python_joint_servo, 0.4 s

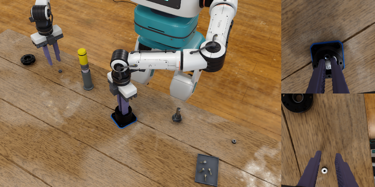R joints 82 78 -97 108 -96 77 -39, 392 -410 41, 0 -1 -100, -94 34 0, 32. L joints 82 16 -91 81 82 -85 41, 494 46 55, 0 0 -100, 41 91 1, 13. Torso joints 319. Base. Camera 1085 457 945, -58 -33 -74, -49 87 0
right.servo_j([1.437, 1.367, -1.692, 1.892, -1.683, 1.343, -0.682])
right.gripper.move(0.032)
left.servo_j([1.430, 0.281, -1.592, 1.418, 1.439, -1.490, 0.715])
left.gripper.move(0.013)
torso.move(0.319)
base.move(0.000, 0.000, 0.000)

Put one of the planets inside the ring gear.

left.servo_j([1.427, 0.283, -1.594, 1.422, 1.436, -1.488, 0.717])
left.gripper.move(0.008)
